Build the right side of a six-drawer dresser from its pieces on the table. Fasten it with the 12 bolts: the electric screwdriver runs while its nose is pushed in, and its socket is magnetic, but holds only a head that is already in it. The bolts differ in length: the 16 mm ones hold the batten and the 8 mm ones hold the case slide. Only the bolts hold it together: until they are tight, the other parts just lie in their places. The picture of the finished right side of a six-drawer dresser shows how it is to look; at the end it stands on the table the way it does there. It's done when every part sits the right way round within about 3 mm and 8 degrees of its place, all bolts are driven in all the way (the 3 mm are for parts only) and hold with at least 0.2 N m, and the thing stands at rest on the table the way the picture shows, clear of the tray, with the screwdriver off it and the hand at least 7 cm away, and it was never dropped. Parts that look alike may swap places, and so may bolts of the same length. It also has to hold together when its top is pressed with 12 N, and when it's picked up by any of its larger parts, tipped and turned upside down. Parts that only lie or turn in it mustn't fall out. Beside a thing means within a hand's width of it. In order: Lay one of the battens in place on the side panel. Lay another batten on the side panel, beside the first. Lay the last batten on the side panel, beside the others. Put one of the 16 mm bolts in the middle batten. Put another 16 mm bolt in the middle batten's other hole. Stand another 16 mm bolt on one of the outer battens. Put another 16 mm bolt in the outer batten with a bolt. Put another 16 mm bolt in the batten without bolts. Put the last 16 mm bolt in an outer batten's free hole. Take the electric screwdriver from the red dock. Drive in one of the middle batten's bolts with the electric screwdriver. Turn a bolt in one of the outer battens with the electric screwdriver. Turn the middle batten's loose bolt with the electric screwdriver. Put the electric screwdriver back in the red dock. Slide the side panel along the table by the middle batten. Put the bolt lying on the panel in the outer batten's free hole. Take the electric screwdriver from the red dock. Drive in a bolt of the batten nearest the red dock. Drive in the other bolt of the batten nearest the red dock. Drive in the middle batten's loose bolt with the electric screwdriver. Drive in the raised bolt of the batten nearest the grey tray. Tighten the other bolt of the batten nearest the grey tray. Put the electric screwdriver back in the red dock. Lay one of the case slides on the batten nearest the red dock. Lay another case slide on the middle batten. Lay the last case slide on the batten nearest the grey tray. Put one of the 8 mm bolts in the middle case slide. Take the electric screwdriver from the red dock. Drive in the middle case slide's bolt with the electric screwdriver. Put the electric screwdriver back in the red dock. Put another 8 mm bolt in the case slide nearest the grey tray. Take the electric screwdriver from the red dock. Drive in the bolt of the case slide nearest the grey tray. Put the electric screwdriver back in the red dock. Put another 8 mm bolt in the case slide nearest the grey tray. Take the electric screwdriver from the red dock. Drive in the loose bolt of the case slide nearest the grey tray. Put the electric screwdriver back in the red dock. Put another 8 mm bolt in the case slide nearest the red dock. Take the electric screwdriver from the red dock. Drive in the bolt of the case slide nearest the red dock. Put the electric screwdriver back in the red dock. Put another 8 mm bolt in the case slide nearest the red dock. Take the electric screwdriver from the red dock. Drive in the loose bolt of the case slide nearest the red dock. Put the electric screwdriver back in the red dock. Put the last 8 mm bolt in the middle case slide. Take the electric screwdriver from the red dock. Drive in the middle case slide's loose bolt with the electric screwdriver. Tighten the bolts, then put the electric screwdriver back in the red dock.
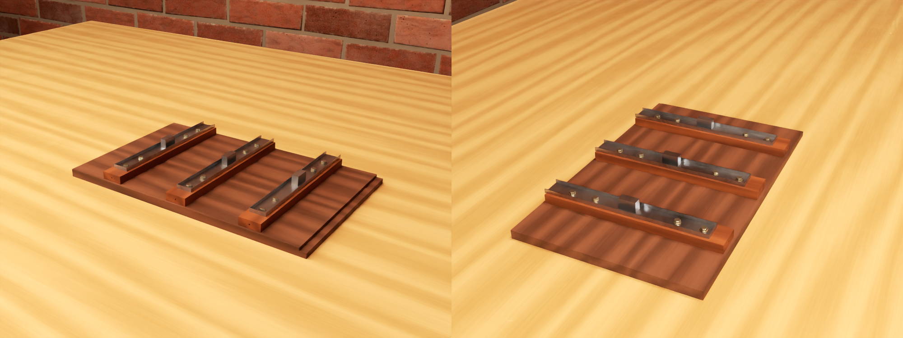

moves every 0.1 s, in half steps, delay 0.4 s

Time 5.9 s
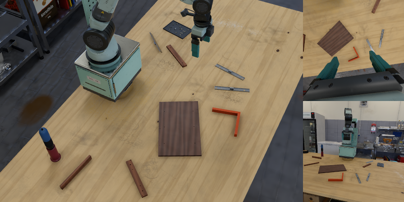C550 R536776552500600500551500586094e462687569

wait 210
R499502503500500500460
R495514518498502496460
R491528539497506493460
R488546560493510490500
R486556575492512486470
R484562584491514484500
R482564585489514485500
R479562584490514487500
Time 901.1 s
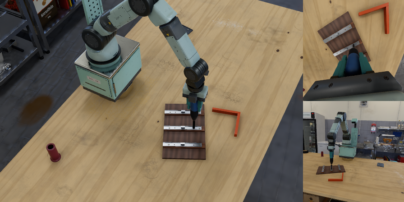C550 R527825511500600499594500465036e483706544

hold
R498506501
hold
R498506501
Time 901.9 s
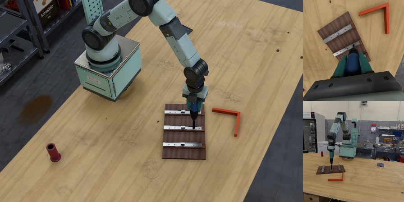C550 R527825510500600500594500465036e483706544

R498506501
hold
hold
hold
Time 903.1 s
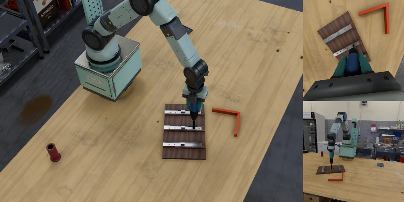C550 R527825510500600500594500465035e484707545

hold
hold
hold
hold
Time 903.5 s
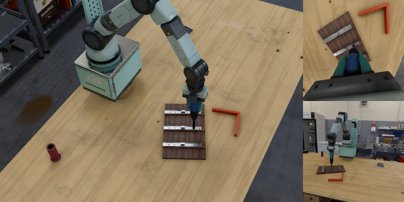C550 R527825511500600499594500465035e485707547

R495504498501500497500
R491502495504500494500
R481500493505500487500
R473502495506500480500
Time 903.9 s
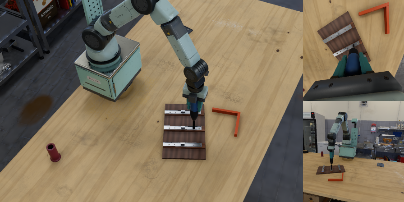C550 R527825511500600499594500465035e485707547

R466504493505500473500
R464506492505500473500
R462508493506500471500
R464510492507500473500
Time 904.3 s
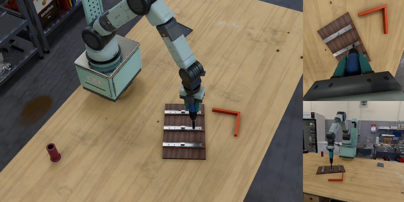C550 R524825510507600502594494465035e481705544

R467512495505500478500
R474510496503500483500
R481502498502500490500
R490492498503500497500
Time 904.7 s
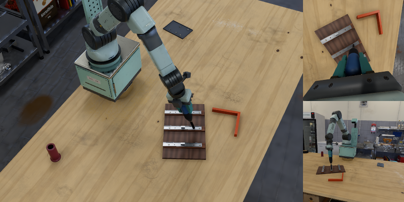C550 R517826508529596506590475464035e466701532

R498482501501498502500
R504474500499500503500
R504468498498500505500
R498464495497500508500
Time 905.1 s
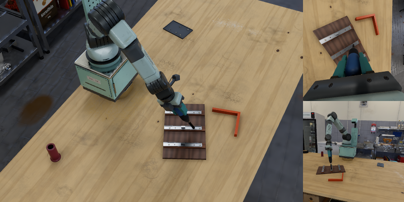C550 R512827507540591509586466463035e449704518

R471464485497500508500
R439468473499500507500
R411472464499500507500
R400472460499500507500
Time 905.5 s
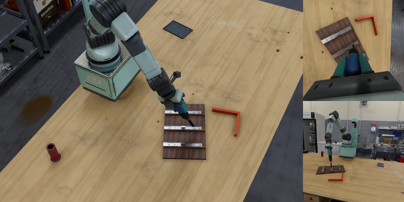C550 R513822507537593508588468464035e451700524

R397474461499500507500
R392474461497500508500
R389474463498500510500
R389476465498500510500
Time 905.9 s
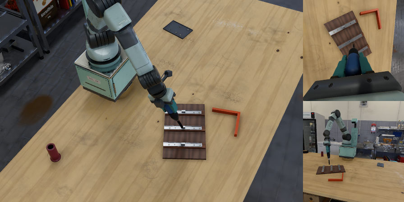C550 R499816502532595507589473464035e447695530

R388476466499500507500
R391478468499498507500
R391478468497500508500
R390480471498500510500
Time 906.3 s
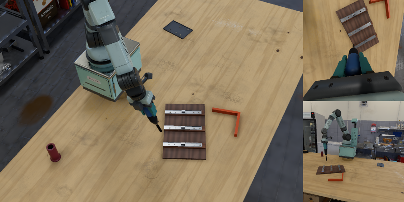C550 R477811494526596506591478465035e438690534

R386482473500500509500
R387482475499500507500
R384482476497500508500
R383484481497500508500
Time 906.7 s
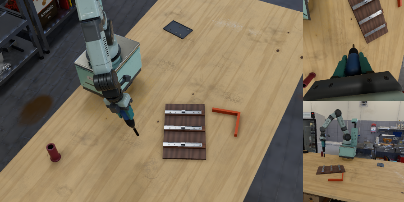C550 R454806488521598504592482465035e430688538

R386484482498500510500
R384484483500500509500
R388484485499500507500
R384488487497500508500
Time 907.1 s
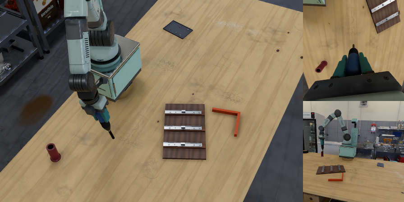C550 R431803483515599504593487465035e424687539

R386488491498500510500e463508495
R384490491498500510500
R389492493497500508500
R399494496499500507500
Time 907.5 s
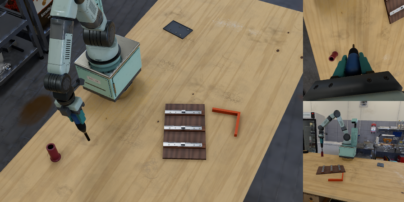C550 R407800481510599503593492465035e418688539

R411496497499502507500
R427502498
R453508497499500503500
R475516498499500503500
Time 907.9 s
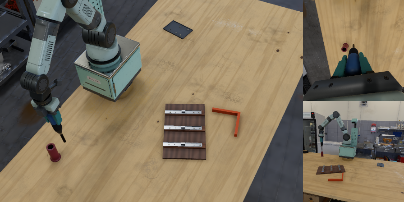C550 R384799479504600501594497466035e411690537

R491512500
hold
hold
hold
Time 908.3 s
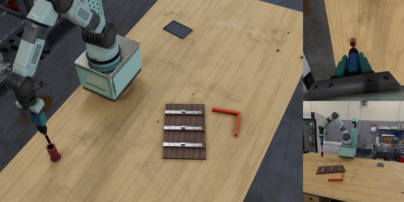C550 R370800479501600501594500465035e405692535

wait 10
R502508499
R502528499
R503548501
R503558501
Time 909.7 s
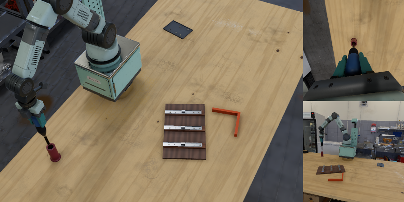C550 R370801479500600501594500465035e405693534

R502562499
R500560500
R500554500
R500544500
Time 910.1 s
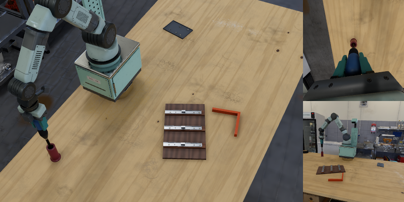C550 R370808479500600501594500465035e403695531

R500534500
R500524500
R500520500
R500518500
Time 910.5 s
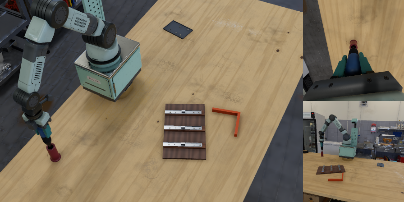C550 R370821479500600501594500465035e400700525

R500514500
hold
hold
R500498500500500500500
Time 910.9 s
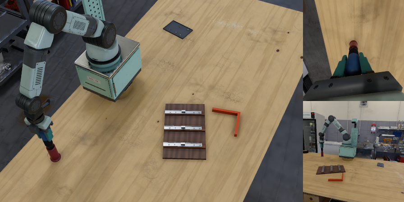C550 R370826479500600501594500465035e398703522

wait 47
R500500500500500500522
hold
hold
hold
R500492500
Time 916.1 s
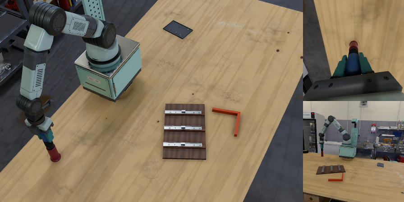C550 R370828479500600501594500465035e398705521

R499470498
R499442498
R499420498
R505414498500500500460
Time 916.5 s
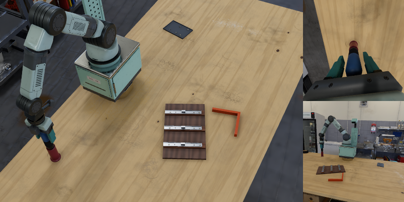C550 R370828479500600501594500465057e398705521

R524424489500498500460
R547452478503496501460
R575484466503494501472
R596508456503492501500
